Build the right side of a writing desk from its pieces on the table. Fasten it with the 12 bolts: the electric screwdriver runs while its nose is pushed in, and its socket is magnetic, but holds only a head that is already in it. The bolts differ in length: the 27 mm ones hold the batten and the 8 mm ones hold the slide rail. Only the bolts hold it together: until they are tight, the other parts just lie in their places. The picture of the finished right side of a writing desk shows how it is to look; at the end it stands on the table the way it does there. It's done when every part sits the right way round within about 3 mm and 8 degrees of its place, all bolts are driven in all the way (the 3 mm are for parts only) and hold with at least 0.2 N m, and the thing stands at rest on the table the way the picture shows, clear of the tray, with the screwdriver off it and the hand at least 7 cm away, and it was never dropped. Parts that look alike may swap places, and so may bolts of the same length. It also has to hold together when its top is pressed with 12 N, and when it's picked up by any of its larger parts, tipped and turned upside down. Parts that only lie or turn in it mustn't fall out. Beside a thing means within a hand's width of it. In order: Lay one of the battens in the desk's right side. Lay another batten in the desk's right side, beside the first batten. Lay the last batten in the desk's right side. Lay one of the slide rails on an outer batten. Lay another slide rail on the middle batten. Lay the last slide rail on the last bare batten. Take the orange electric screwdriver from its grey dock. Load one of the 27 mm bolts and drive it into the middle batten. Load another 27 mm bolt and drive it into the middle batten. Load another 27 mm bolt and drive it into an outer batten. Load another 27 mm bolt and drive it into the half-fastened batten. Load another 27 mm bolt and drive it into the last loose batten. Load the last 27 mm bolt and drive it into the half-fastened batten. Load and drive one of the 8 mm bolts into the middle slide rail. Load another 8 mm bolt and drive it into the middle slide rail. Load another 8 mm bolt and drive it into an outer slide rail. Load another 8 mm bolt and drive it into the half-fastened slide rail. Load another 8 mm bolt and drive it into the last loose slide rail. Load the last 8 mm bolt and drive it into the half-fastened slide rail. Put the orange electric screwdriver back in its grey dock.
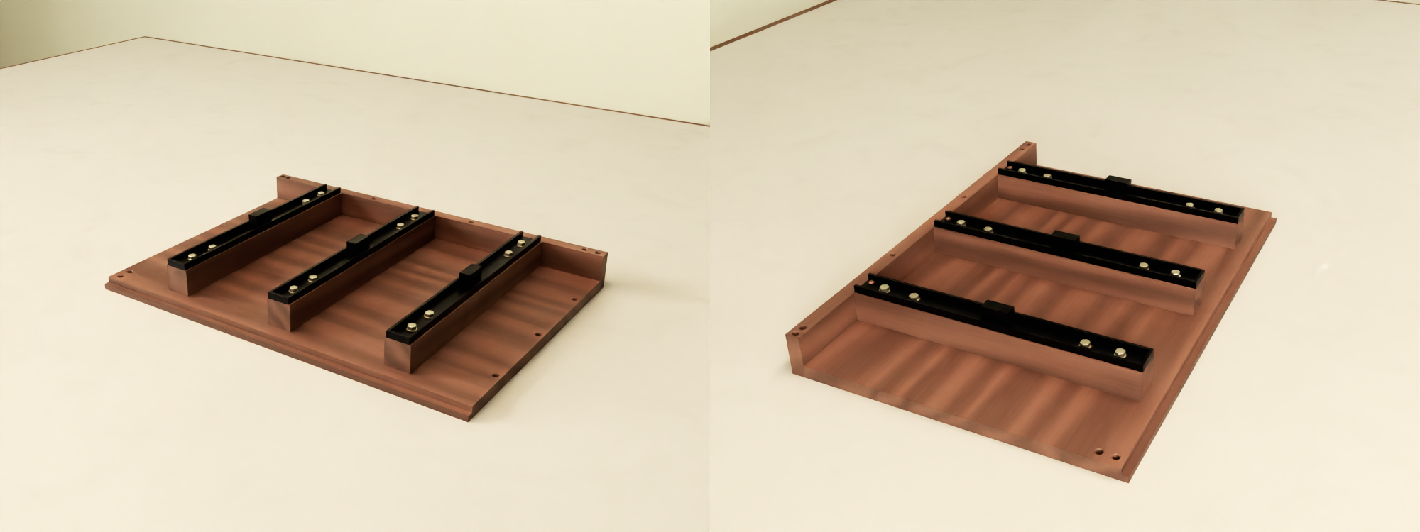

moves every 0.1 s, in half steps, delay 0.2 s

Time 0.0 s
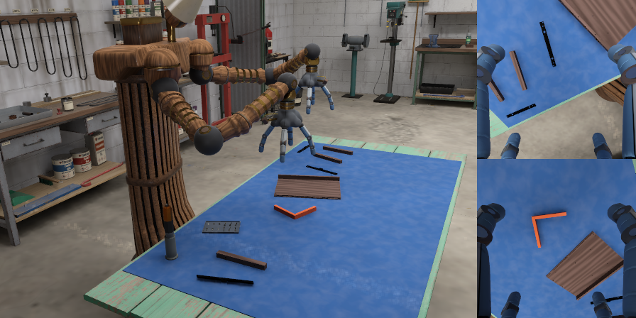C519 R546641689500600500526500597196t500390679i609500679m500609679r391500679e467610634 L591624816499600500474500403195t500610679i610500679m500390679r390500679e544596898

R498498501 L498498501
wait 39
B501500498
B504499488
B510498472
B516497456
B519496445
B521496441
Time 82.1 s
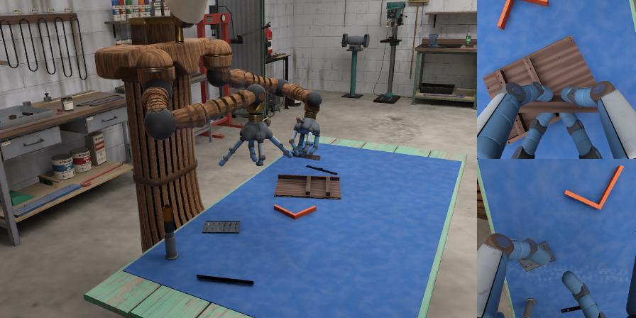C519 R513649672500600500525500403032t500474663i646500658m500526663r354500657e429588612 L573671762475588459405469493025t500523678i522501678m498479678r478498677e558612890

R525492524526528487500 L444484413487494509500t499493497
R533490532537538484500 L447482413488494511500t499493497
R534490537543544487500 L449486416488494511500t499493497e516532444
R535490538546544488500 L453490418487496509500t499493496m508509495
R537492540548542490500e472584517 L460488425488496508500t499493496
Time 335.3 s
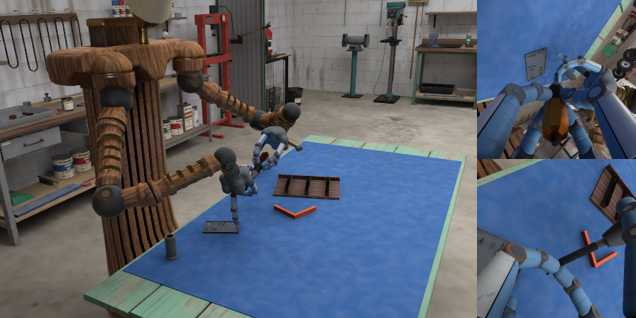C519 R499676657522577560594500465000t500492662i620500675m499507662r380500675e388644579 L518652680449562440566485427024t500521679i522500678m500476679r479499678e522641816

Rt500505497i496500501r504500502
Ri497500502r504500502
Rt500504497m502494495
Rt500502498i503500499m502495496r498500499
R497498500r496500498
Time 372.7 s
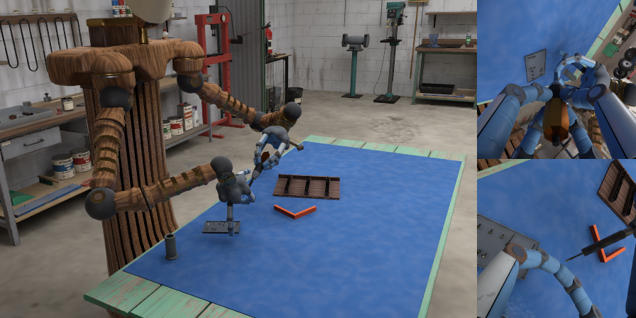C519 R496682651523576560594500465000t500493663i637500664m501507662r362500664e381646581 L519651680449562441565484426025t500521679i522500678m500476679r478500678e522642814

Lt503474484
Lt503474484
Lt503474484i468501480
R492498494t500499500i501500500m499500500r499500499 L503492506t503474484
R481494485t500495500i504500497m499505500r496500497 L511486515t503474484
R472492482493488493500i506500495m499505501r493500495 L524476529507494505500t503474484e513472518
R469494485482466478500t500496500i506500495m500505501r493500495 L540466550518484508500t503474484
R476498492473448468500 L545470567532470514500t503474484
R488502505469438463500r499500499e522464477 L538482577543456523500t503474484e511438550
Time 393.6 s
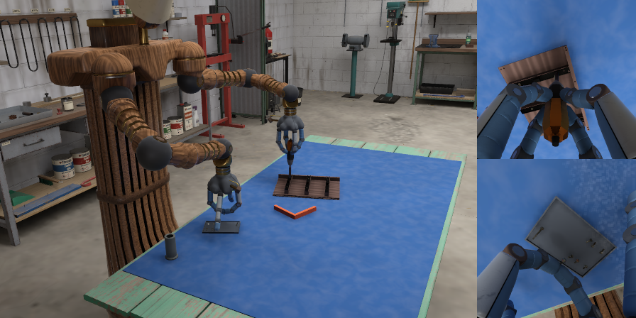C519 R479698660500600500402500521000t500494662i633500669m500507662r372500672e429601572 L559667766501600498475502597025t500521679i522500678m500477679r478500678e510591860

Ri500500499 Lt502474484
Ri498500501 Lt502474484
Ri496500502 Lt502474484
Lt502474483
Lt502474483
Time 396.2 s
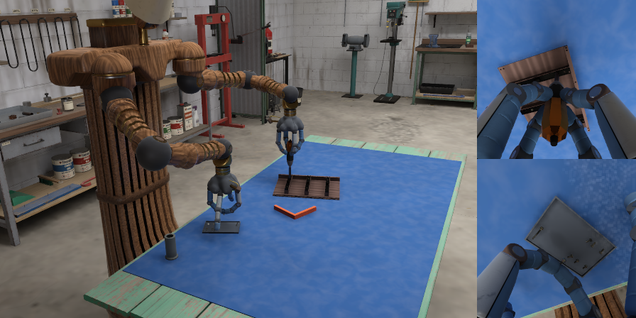C519 R479698660500600500402500521000t500494662i629500670m500507662r369500669e429601572 L559668766501600498475502597024t500521679i522501678m502477679r479499678e510594860

Lt502474484
Lt502474484
Lt502474484
Lt502474484
Lt502474484r530501481
Lt502474484m499538474
Lt502474484i470501482
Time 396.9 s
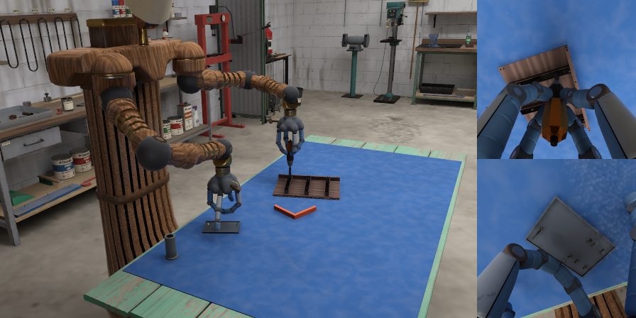C519 R479698660500600500402500521000t500494662i629500670m500507662r369500669e429601572 L559668765501600498475502597024t500521679i522501678m502477679r479499678e510594859

Lt503474484m499538474
Lt503474484
Lt503474484m499538474
Lt503474484
L497500500t503474484i470500481
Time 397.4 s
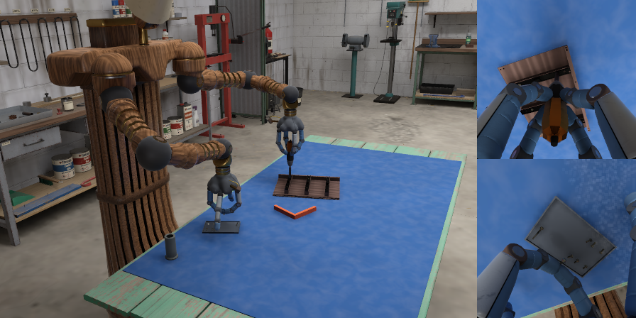C519 R479698660500600500402500521000t500494662i629500670m500507662r369500669e429601572 L559668765501600498475502597024t500521679i522501678m501477679r479499678e510594859

L497492500t503474484
L497490500t503474484i469500481m499538474
Lt503474484
Lt503474484
L496500498t503474484
L497504500t503474484
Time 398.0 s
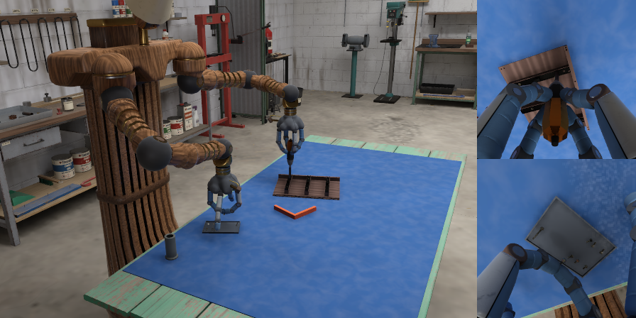C519 R479698660500600500402500521000t500494662i629500670m500507662r369500669e429601572 L559667766501600498475502597025t500521679i522500678m500477679r479500679e510593860

L497508500t503474484
L497510500t503474484i469501481
Lt503474484
Lt503474484i470504481r531498480
Lt502474484i473509482m509538474r533493480
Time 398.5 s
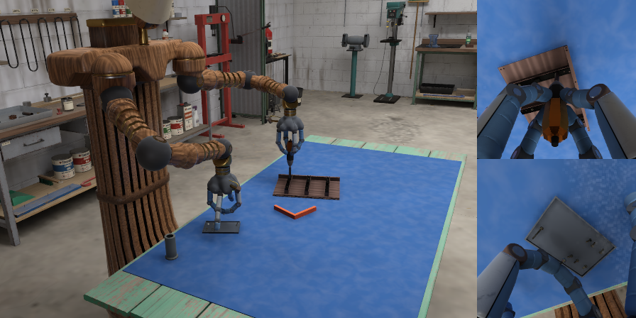C519 R479698660500600500402500521000t500494662i629500670m500507662r369500669e429601572 L559668766501600498475502597024t500521679i521498678m497477679r478502679e510594860

L499504499t502474484m510538474r533492479
Lt502474484i473506483r532495480
Lt502474484r531498480
Lt502474484i471503482m501538474
Lt502474484i470502482m500538474
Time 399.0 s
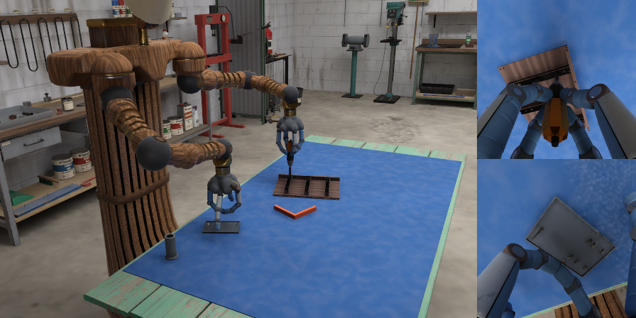C519 R479698660500600500402500521000t500494662i629500670m500507662r369500669e429601572 L559668766501600498475502597024t500521679i522500678m501477679r479499678e510594859

Lt502474484
Lt502474484
Lt502474484
Lt502474484
Lt502474484r530500481
L500502503t502474484m499538474
L504498510493500504500t502474484
L509494516487500507500t502474484i470501482
L505496512t502474484
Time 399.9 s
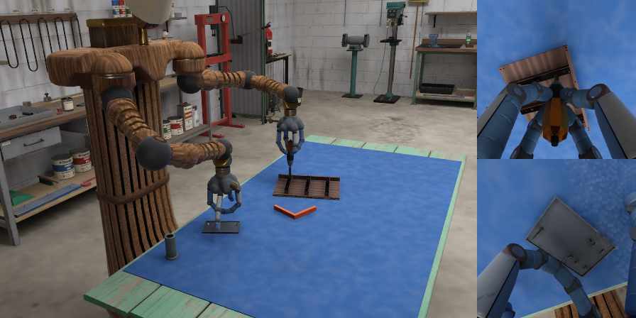C519 R479698660500600500402500521000t500494662i629500670m500507662r369500669e429601572 L559667766500600497475503597024t500521679i522501678m501477679r479499678e510594860

R497498500 L499496501500500500500t503474484i469502481
L492494488507500496500t503474484
L487492482512500492500t503474484e526478481
L491486487t503474484
L495478494503500497500t503473484
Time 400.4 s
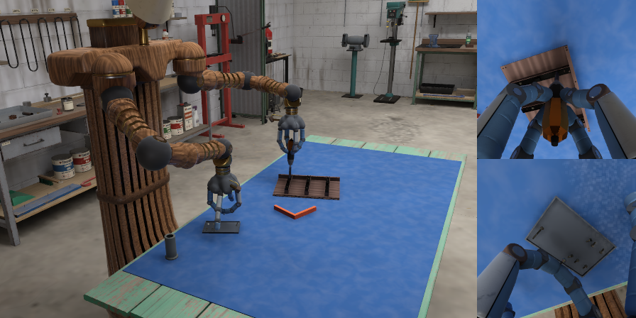C519 R479698660500600500402500521000t500494662i629500670m500507662r369500669e429601572 L560667767498600494475505597025t500521679i522500678m500477679r479500678e508595861

L497472500t503473484
L497470500t503473484
L497480500t503473484
Lt503473483
Lt503473483
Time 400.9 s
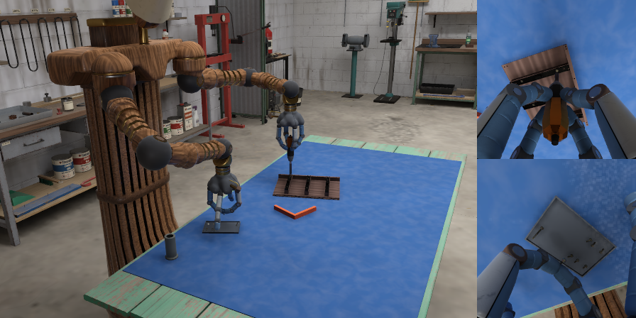C519 R479698660500600500402500521000t500494662i629500670m500507662r369500669e429601572 L559661765501600498475502597025t500521680i522500678m500477679r479500678e510590859

Lt503473483
Lt503473483
Lt503473483
Lt503473483i469501480
Lt503473483
Lt503473483
Lt503473483
Lt503473483
Lt503473483r530500481
Lt503473483
Lt503473483
Lt503473483
Lt503473483
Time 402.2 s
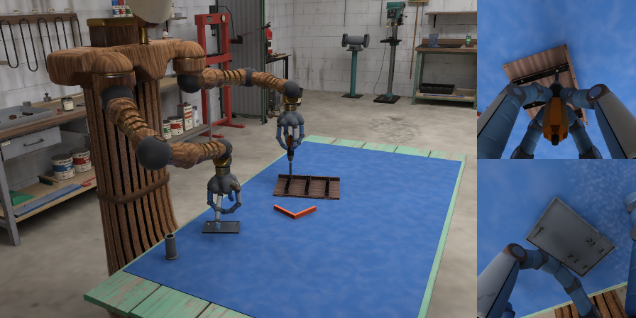C519 R479698660500600500402500521000t500494662i629500670m500507662r369500670e429601572 L559661765501600498475502597025t500521680i522500678m500477679r479500678e510590859

Lt503473483
Lt503473483
Lt503473483
Lt503473483
Lt503473483
Lt503473483
Lt503473483
Lt503473483
R499490499 Lt503473483
R501478499 Lt503473483
R507460496503512500500 Lt503473483
R512442492507530499500 Lt503473483
R513446488510548499500 Lt503473483
R510470488513564499500 Lt503473483
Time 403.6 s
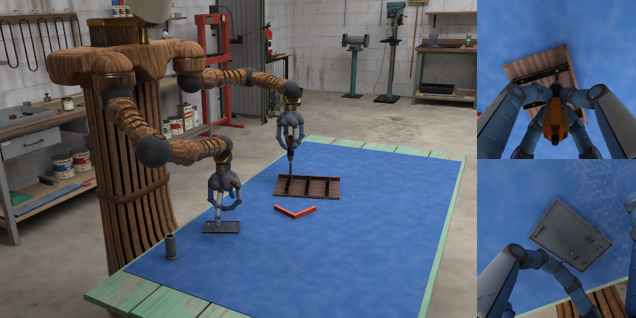C519 R480693660500600501403500525000t500494662i629500670m500507662r369500670e429598571 L559661765501600498475502597025t500521680i522500678m500477679r479500678e510590859

R509490489517574501500 Lt503473483
R509496492518578502500 Lt503473483
R509498492520576504500 L497488500t503473483
R507496493520576506500e448548496 L497476500t503473483m499537475
R506496492519576509500 L492458488496506501500t503473483
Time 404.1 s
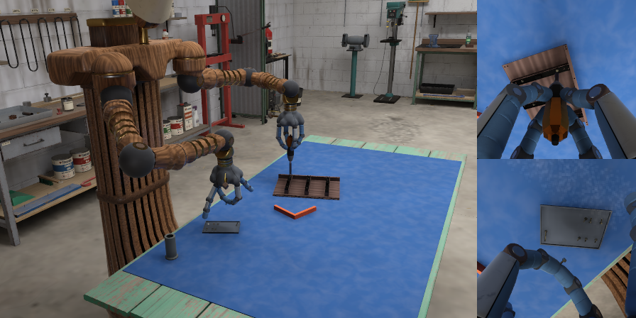C519 R484685657504599513436493576000t500494662i629500670m500507662r369500670e415606567 L559661765501600498475502597025t500521680i522500678m500477679r479500678e510590860

R507498490521574511500 L486440467491518505500t503473483e516478488
R507500490522572512500 L475444444485532511500t503473483i469502480m500537475
R507500490524572514500 L468466421477546513500t503473483
R507500490523572517500 L464486408471552513500t503473483
R509498489525572521500e466548513 L466488407467554511500t503473483e533548462
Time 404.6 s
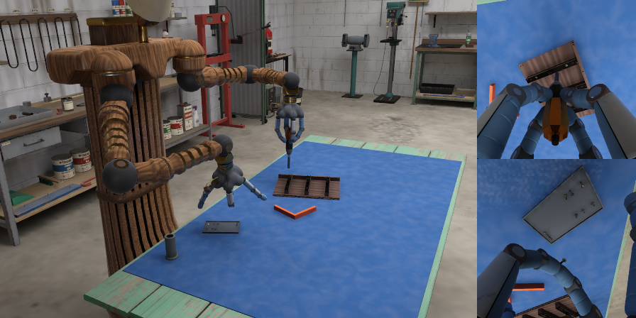C519 R487684656510596526497474597000t500494662i629500670m500507662r369500670e401619568 L557651760498600493485506599025t500521680i522500678m500477679r478500678e513586858

R510498491526570522500 L464486405466554510500t503473483
R509496492526568522500 L461486402463552507500t503473483
R509498492526568525500 L462484399460550504500t503473483e526564449
R507498493529568528500 L462486399457550501500t503473483r529499481
R507496493530566530500 L464486402456548500500t503473483e521570443
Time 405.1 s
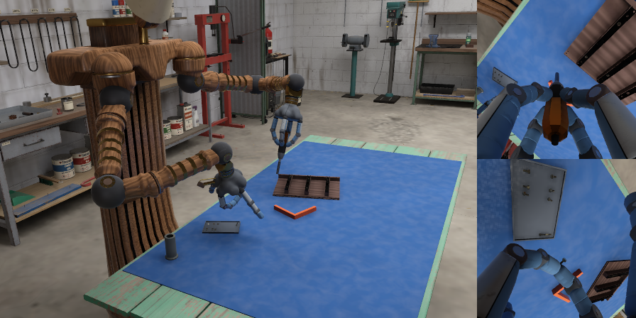C519 R491684653515590541569460561000t500494662i629500670m500507662r369500670e390633573 L546647731476592469535538585025t500521680i522500678m500477679r479500678e521601847

R507498490530564532500i500500501m500496497e481536520 L463490404455544498500t503473483
R509498492528562534500t500503498i497500502m500495497r497500497 L463490404452542495500t503473483
R509500492528560534500i494500504m500494496r498500498 L463494404452538492500t503473482e501578436
R507500493526550531500i494500503m500496497r499500499 L458502413458532493500t503473482
R505500493519534521500t500502498i498500501r495500497 L452512427465524494500t503473483e491564451
